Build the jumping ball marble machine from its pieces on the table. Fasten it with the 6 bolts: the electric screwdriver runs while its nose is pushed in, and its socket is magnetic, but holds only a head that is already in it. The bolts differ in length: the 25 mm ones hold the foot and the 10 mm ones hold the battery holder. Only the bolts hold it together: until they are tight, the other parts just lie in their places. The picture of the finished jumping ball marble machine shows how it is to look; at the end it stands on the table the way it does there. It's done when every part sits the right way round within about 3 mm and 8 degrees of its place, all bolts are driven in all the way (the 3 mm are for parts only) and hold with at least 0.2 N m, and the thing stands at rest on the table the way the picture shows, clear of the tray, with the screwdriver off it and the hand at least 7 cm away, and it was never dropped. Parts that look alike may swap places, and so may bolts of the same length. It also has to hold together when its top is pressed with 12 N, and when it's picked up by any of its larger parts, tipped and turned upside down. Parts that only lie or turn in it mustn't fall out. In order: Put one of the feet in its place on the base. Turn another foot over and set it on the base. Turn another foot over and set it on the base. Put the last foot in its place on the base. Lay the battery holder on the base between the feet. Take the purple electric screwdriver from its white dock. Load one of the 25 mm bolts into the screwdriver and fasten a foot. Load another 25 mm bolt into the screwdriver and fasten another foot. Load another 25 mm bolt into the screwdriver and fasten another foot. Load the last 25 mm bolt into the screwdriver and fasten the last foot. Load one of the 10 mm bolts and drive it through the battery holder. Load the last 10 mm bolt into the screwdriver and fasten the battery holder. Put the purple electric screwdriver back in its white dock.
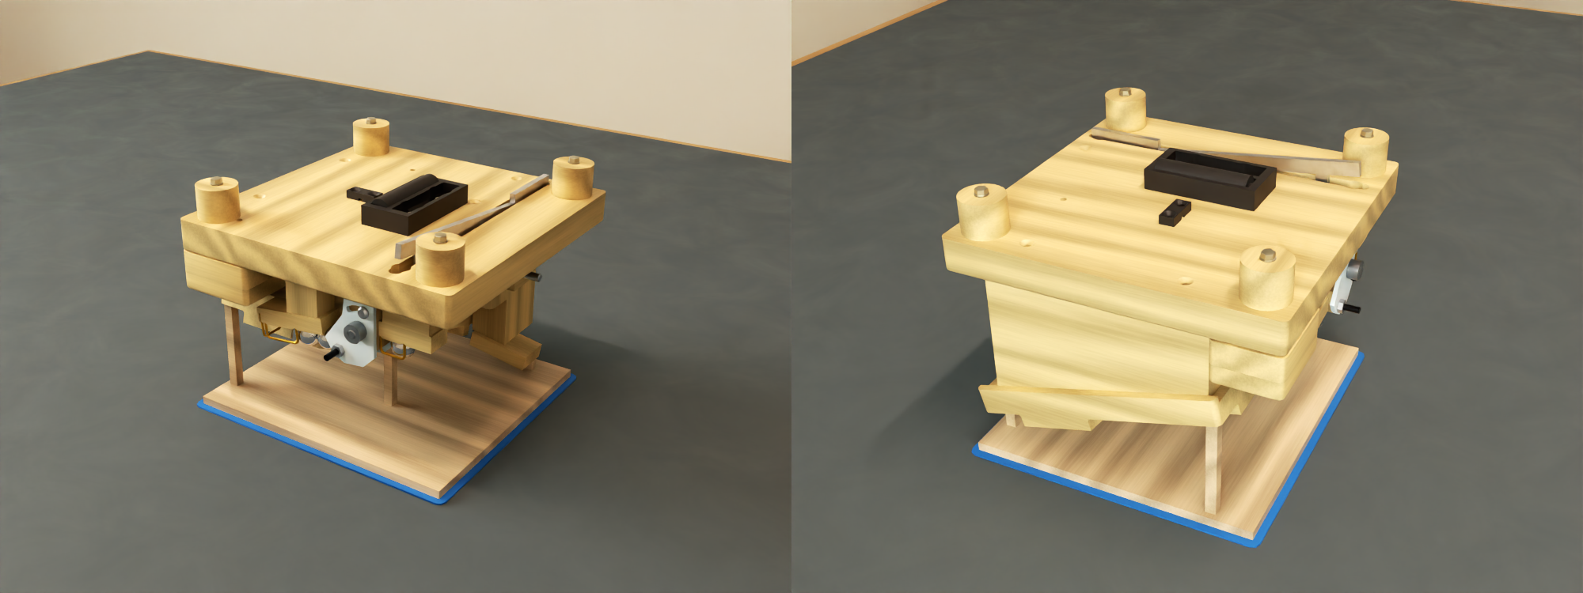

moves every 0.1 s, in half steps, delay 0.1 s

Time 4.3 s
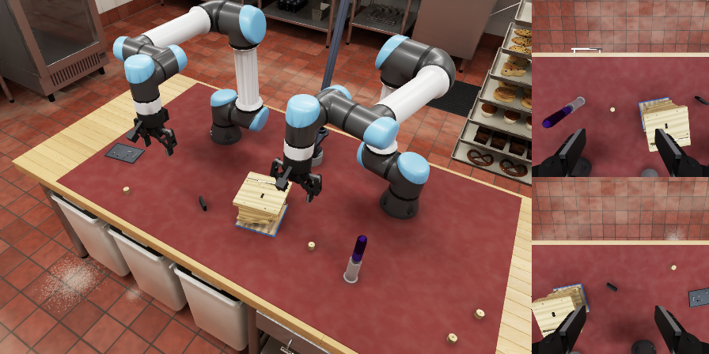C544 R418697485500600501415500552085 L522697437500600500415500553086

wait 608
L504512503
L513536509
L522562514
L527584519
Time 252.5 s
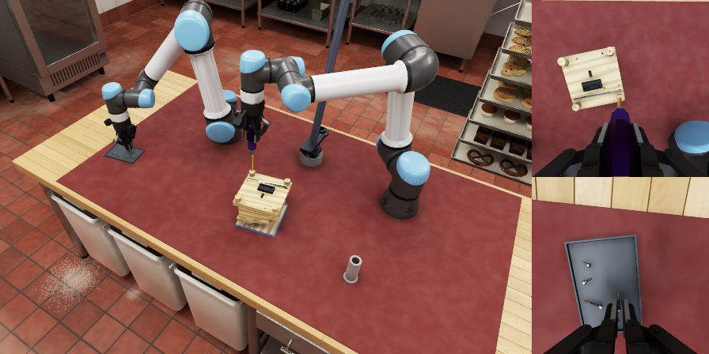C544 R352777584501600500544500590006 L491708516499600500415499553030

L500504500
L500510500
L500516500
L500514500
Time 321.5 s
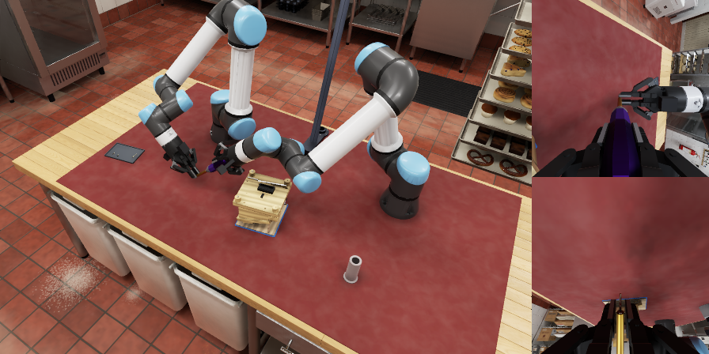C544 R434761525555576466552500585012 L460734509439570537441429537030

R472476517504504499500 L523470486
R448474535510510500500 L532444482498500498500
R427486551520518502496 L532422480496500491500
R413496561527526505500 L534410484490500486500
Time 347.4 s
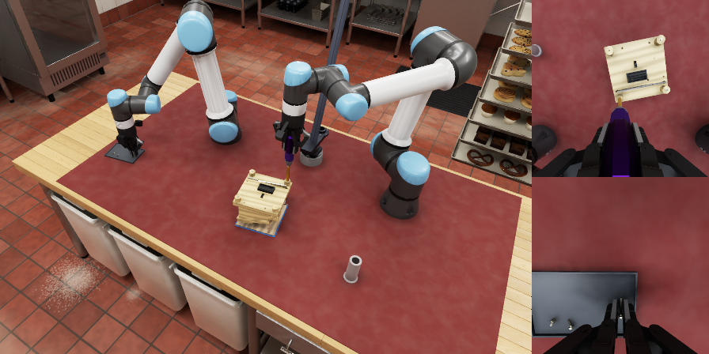C544 R358780577501600500594499466006 L524710504498600501415498552030

hold
hold
hold
hold
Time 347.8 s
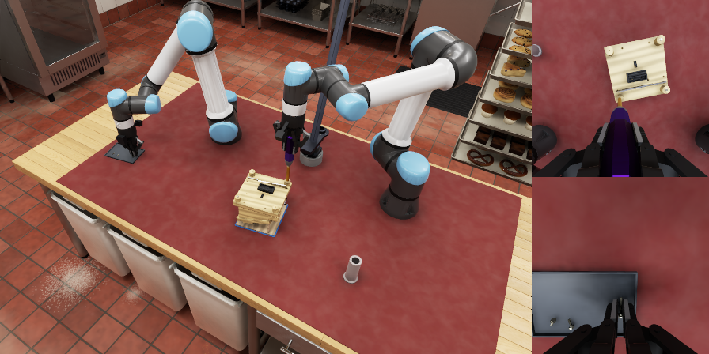C544 R358780577501600500594499466006 L524710504499600501415498552030

hold
hold
L500508500
hold
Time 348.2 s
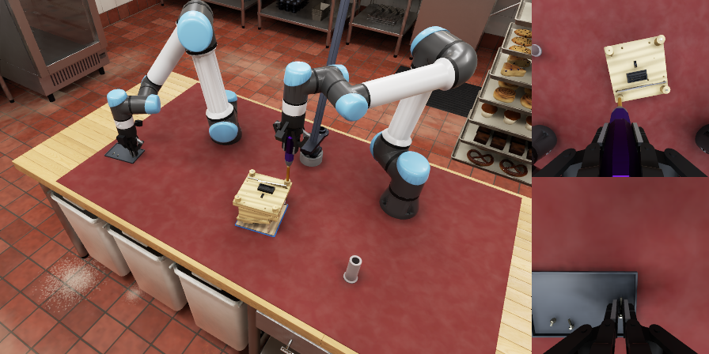C544 R358780577501600500594499466006 L524711504498600501415498552030

hold
hold
hold
L500508500
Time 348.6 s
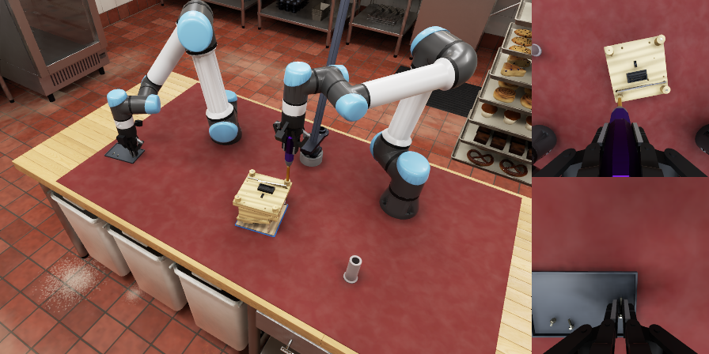C544 R359780577501600500594499466006 L524711504498600501415498552030

hold
hold
hold
hold
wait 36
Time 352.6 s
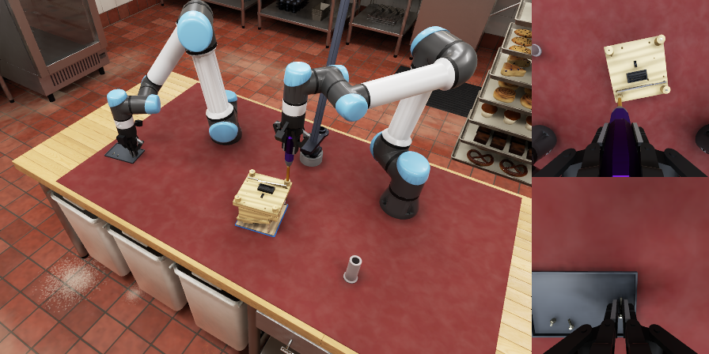C544 R359780577501600500594499466006 L524711504498600501415498552030

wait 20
R500500500500500500494
hold
hold
hold
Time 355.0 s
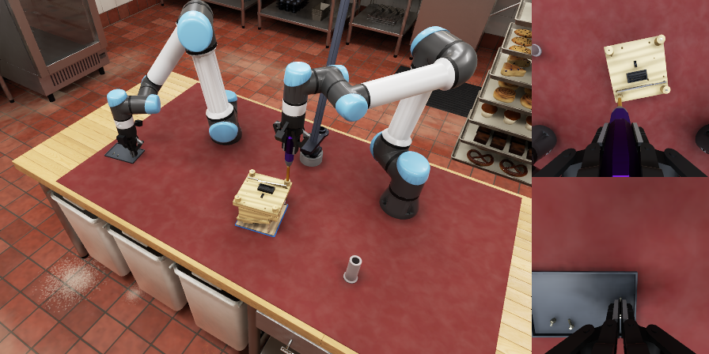C544 R359780577501600500594499466002 L524711504498600501415498552030

L500506500
L502490500
L500468498
R500482500500498500500 L486448499503500505500
R502458498 L467436502506500509500
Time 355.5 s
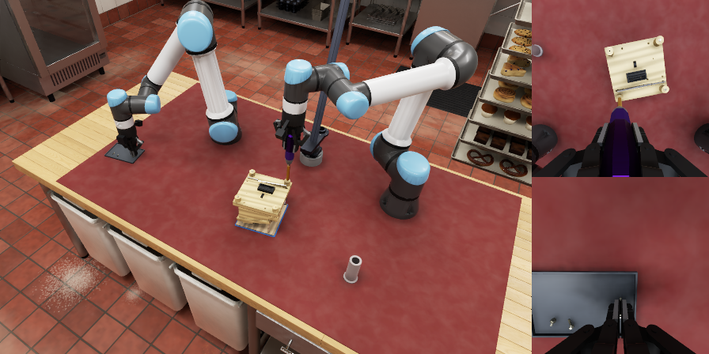C544 R358780577501600500594499466002 L524708504498600501415498552030

R521444484497490495500 L447450502508500512500
R545444466494478489500 L431474501510500514500
R564458455490468486500 L424492502511500516500
R575476449487462483500 L426500504510500520500
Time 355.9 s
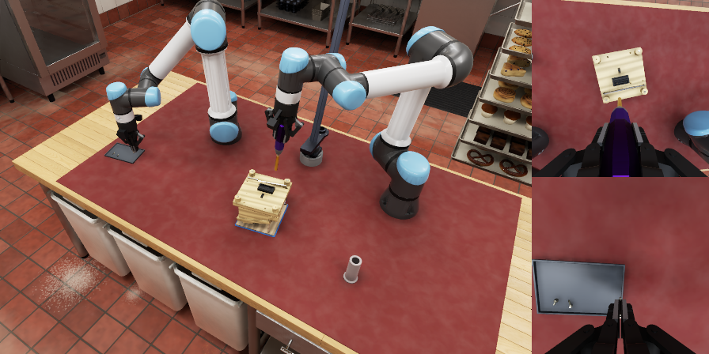C544 R363770574504600498597496474002 L513698504490599507415488552030

R582492445483456482500 L426506504512500523500
R585498441479452482500 L428508502514500523500
R585500441475450481500 L431508501514500523500
R582498443473450483500 L433508499514500525500
